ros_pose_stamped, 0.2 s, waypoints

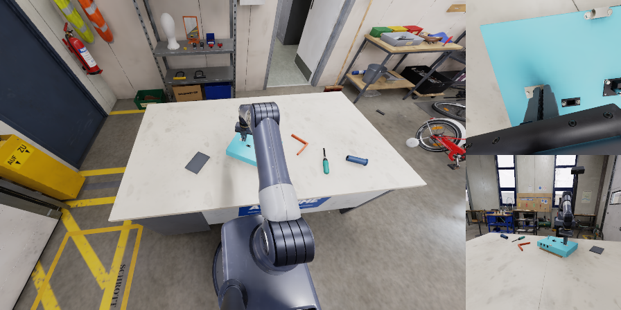R 685 3 81, -2 -1 -100, -37 -93 1, 5. Base. Head -6 54. Camera 15 146 843, 58 -6 -81, -10 -99 0
pose: {position: {x: 0.6855, y: 0.0030, z: 0.0807}, orientation: {x: 0.982, y: -0.189, z: -0.007, w: 0.006}}
gripper: {position: 0.0046}
base: {forward: 0.0000, left: 0.0000, turn_left: 0.000}
head: {pan: -0.103, tilt: 0.941}

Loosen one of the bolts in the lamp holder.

pose: {position: {x: 0.6862, y: 0.0034, z: 0.0808}, orientation: {x: 0.981, y: -0.192, z: -0.005, w: 0.005}}
gripper: {position: 0.0003}
